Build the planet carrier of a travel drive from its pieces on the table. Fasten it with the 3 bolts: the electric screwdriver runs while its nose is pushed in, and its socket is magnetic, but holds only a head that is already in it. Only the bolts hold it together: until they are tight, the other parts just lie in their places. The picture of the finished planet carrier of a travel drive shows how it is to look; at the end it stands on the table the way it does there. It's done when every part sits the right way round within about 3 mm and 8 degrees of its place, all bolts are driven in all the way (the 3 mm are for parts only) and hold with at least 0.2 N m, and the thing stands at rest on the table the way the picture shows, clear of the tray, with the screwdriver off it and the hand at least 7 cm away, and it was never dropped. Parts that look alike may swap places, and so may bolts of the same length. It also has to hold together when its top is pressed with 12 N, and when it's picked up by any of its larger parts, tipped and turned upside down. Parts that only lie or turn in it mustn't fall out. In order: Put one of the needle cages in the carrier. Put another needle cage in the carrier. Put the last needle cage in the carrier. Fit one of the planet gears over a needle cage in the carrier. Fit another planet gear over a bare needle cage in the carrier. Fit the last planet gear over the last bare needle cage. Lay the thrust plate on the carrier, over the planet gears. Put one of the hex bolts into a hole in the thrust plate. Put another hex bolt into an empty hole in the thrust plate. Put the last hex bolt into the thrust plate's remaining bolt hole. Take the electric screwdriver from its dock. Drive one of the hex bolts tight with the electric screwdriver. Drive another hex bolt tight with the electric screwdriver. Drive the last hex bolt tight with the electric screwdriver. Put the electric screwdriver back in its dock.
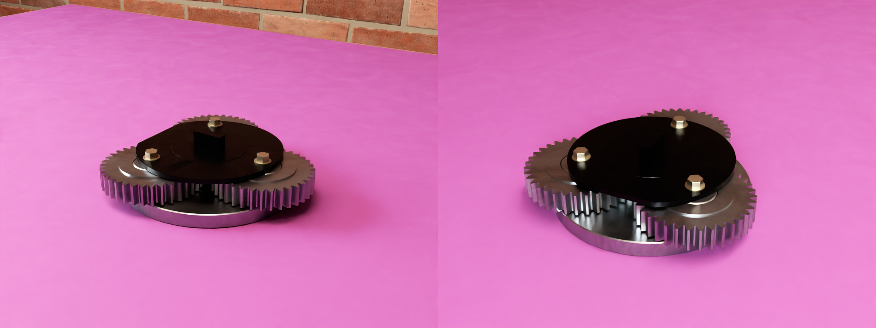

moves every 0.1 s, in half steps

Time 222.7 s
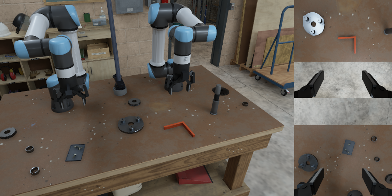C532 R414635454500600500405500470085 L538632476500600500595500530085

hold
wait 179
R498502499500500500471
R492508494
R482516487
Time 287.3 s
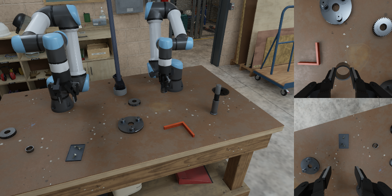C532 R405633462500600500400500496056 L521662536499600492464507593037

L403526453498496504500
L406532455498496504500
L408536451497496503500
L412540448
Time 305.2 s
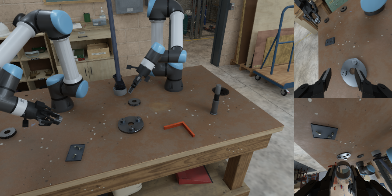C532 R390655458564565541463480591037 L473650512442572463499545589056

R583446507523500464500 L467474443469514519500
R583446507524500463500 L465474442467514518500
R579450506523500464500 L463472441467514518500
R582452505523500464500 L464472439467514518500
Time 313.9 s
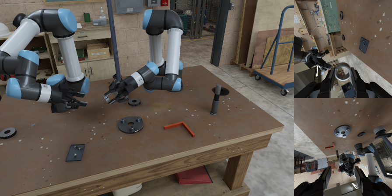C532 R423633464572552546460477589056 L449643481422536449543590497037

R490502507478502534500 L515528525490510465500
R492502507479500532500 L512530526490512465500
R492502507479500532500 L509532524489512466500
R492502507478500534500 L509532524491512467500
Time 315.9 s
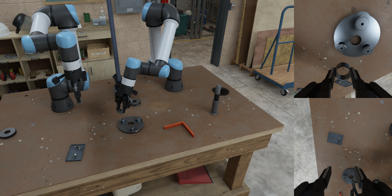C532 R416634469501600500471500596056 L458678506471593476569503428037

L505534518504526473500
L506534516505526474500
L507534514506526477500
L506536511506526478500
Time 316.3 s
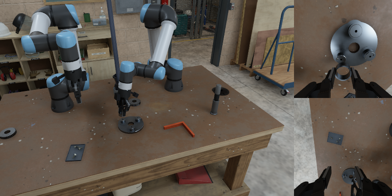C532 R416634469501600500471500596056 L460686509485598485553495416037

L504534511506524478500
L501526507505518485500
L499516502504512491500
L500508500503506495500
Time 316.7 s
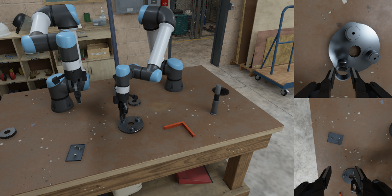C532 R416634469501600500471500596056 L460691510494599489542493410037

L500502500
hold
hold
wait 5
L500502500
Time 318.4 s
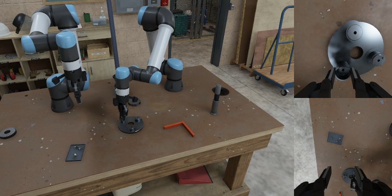C532 R416634469501600500471500596056 L460694510494599490542494409037

L502506496509500495500
L500506496511500494500
L502506496510500493500
L501508498507500494500
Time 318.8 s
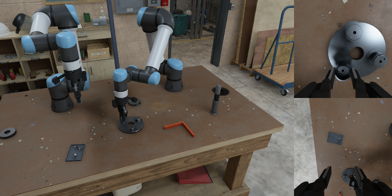C532 R416634469501600500471500596056 L460695510498600498541499409037

L503510499506500496500
L503512499
L503516499
L503518499
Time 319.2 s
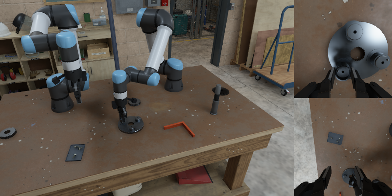C532 R416634469501600500471500596056 L460697510498600500541501409037

L503514499
L503510499
hold
hold
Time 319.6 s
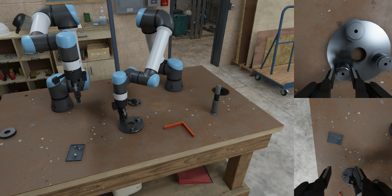C532 R416634469501600500471500596056 L460698510499600500541501409037

hold
hold
L503502499500500500515
hold
hold
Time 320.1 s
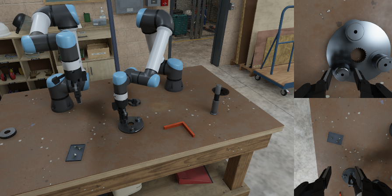C532 R416634469501600500471500596056 L460699510499600500541501409052

hold
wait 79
L500494500
L498486499
L500476500500500500492
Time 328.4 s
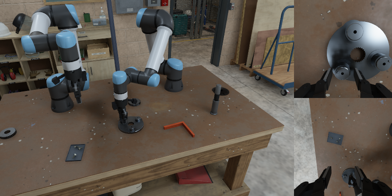C532 R416634469501600500471500596056 L460697509498600500541501409052

L501466503
L506460516500502500500
L512458536500506500500
L518464561500510500500
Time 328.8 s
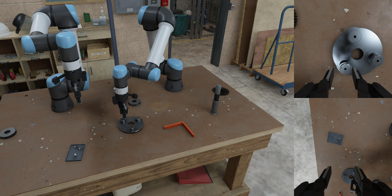C532 R416634469501600500471500596056 L461689514498600500540501408044

L524476582501512498500
L531484596501514498500
L532490597501514498500
L532498598501514498500
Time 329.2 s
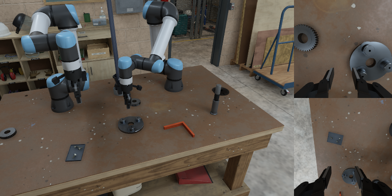C532 R416634469501600501471500596056 L467685533499600500530500405044

L531506600501514498500
L531514591501512498500
L528520577503510499500
L522522561503510499500
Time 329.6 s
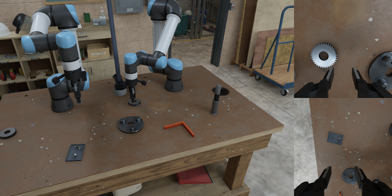C532 R416634469501600501471500596056 L474688552499600500521500402044

L515524549501508498500
L506522534500506500500
L503518517
L502512505
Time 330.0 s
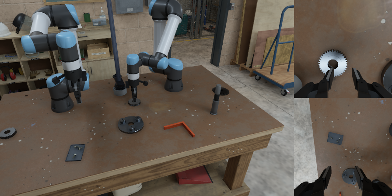C532 R416634469501600500471500596056 L476692560499600500517500401044

hold
hold
hold
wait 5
L500506500501502498500
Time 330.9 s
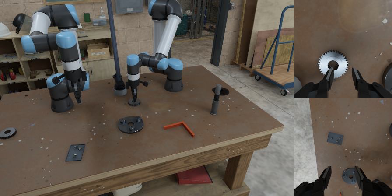C532 R416634469501600500471500596056 L476693560499600500517500401044

L499510502
L499512502
L502512501
L503512499
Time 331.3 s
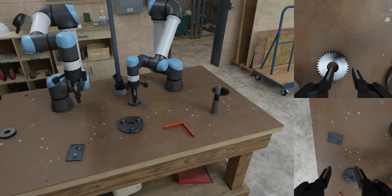C532 R416634469501600500471500596056 L476696560500600500516500401044

L500512500
L500512500
L500512500
L500512500
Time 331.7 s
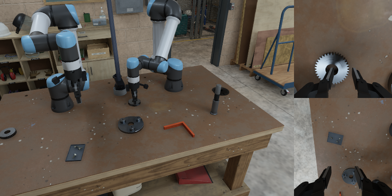C532 R416634469501600500471500596056 L476698560500600500516500401044

L500510500
L500510500
L500510500
hold
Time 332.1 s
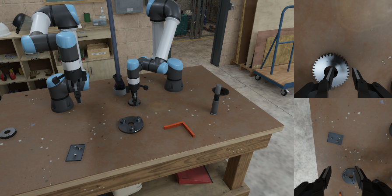C532 R416634469501600500471500596056 L476700560500600500516500401044

hold
hold
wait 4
L501500498500500500460
L501500498500500500460
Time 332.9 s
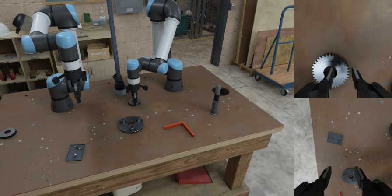C532 R416634469501600500471500596056 L476701560500600500516501401033

L500500500500500500460
L498500499500500500490
L500500500500500500490
L500500500500500500490
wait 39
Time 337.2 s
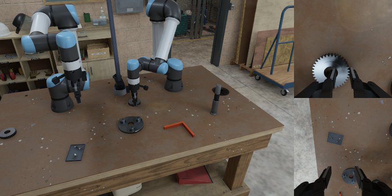C532 R416634469501600500471500596056 L476701560500600500516500401031

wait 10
L500498500
L500492500
L500482500
L499466493
L497450483499502502500
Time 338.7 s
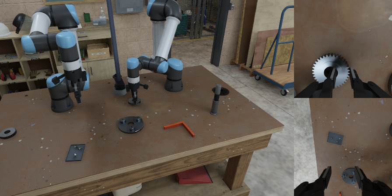C532 R416634469501600500471500596056 L476697560500600500516500401031

L488444459497504503500
L482446434494506504500
L476454418494508504500
L473460410491508505500
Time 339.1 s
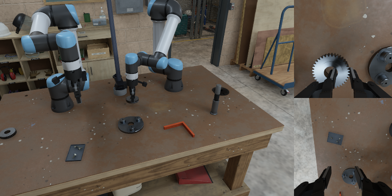C532 R416634469501600500471500596056 L473687547497600496512496401031

L474468404489508504500
L476476403489508504500
L476486399489508504500
L477496401489508504500
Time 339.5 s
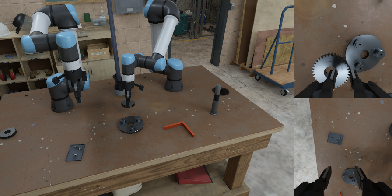C532 R416634469501600500471500596056 L467682526495599489506489401031

L478504408491508505500
L478508419491506505500
L479516435492504503500
L483522457495504502500
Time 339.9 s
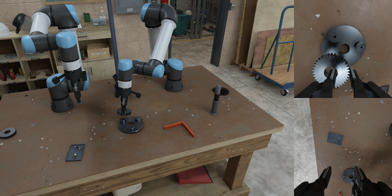C532 R416634469501600500471500596056 L462684508492598483501483401031

L489520475495504502500
L494514489
L498506499
hold
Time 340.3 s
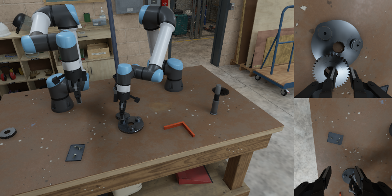C532 R416634469501600500471500596056 L461688505491598481500481402031

hold
L500498500
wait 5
L500500500
L500504500
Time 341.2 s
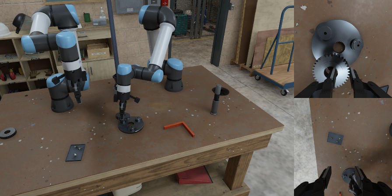C532 R416634469501600500471500596056 L461688505491598481500481402031

L501508498
L501508498
L500506500
L498504499
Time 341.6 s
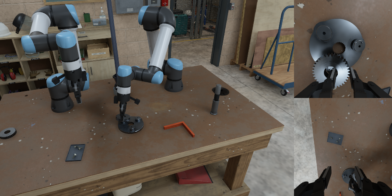C532 R416634469501600500471500596056 L461691505491598481500481402031

L498504499
L498502499
L499500497
L500500496503500499500
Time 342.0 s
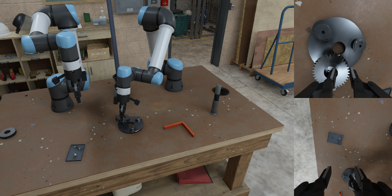C532 R416634469501600500471500596056 L460692504491598481500481402031

L502500496505500498500
L502502496508500497500
L500502496511500494500
L500502496515500491500
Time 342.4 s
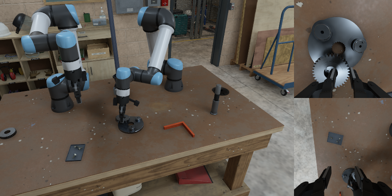C532 R416634469501600500471500596056 L460693504492599487499487401031

L500502496515500491500
L499504497512500492500
L499504497512500492500
L498502499509500495500
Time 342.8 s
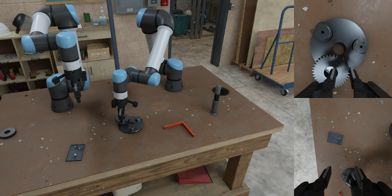C532 R416634469501600500471500596056 L460694503498600497499497400031

L498500499506500496500
L500500500
hold
L500496500502500501500
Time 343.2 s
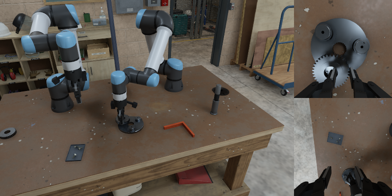C532 R416634469501600500471500596056 L460695503500600500499500400031

hold
hold
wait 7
L500496500502500501509
L500500500500500500500
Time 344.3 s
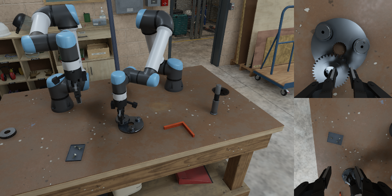C532 R416634469501600500471500596056 L460694503499600500499500400032

L500500500500500500515
L501500498500500500508
L500500500
hold
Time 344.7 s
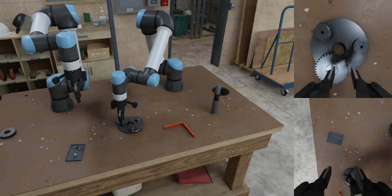C532 R416634469501600500471500596056 L460694503499600500499500400040

hold
hold
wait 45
R498500499500500500488 L500498500
R491504496 L500492500
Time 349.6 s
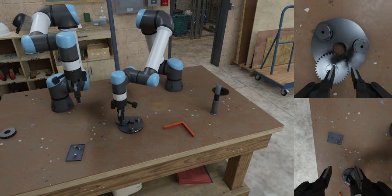C532 R416634469501600500471500596045 L460694503500600500499500400040

R480510491 L500482500
R462518487 L506470505
R445526481 L517460510
R425534472 L538454522
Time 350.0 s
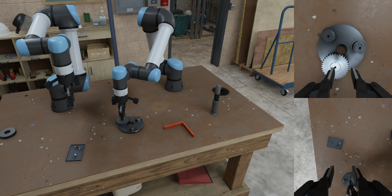C532 R406639465501600501471500596044 L463687505499600500499500400040

R415540465 L560456532
R407542463499500502500 L575464539
R405542467 L585470544
R409540469 L587472549
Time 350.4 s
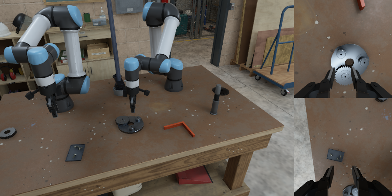C532 R386648458501600501471500596044 L479679513499600500499500400040

R413542469 L590472553
R414546467 L591474551
R412546466 L590478548
R410544465 L591482551
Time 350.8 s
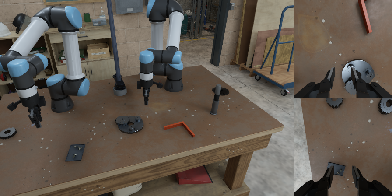C532 R367657451501600501471500596044 L499674524499600500499500400040

R410540465 L588486547
R406544465 L582488542
R406548465 L572490535
R405550463 L557494529
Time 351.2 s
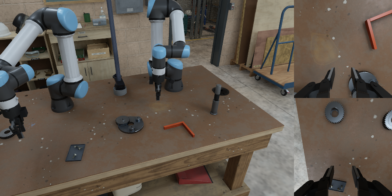C532 R346667443501600501471500596044 L516671533499600500499500400040

R403550462 L545496523
R408550462 L530498516
R416550463 L517498510
R416552461
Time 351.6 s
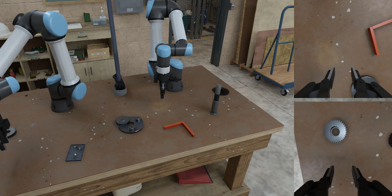C532 R327678435501600501471500596044 L521671536499600500499500400040

R416552463
R421552470
R431548477
R450542484
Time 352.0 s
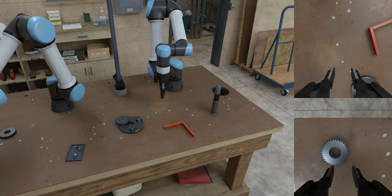C532 R311689429501600501471500596044 L521671536499600500499500400040

R466534489
R483526494
R493516497
R499508497
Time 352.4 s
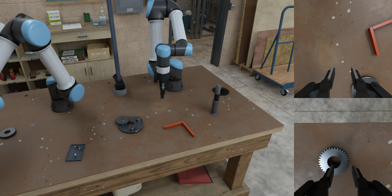C532 R307694428501600500471500596044 L521671536500600500499500400040

hold
hold
hold
R500500500
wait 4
R497504501
R497506503
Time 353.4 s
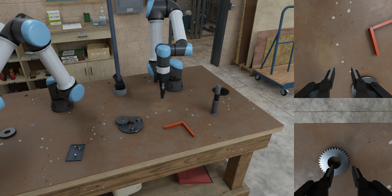C532 R307694428501600500471500596044 L521671536500600500499500400040

R497508503
R495508502
R495510502
R496508500
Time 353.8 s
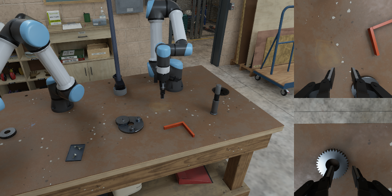C532 R306696429501600500471500596044 L521671536500600500499500400040

R497508501
R497508501
R499510502
R500510500
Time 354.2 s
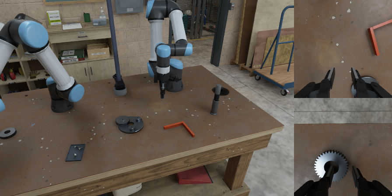C532 R306698429501600500471500596044 L521671536500600500499500400040

R500510500
R500510500
R499508502
R497506501
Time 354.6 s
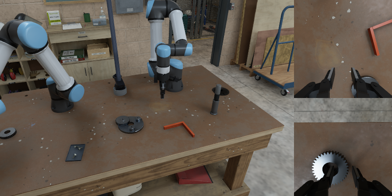C532 R305700429501600500471500596044 L521671536500600500499500400040

hold
hold
hold
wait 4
R502500501498500499460
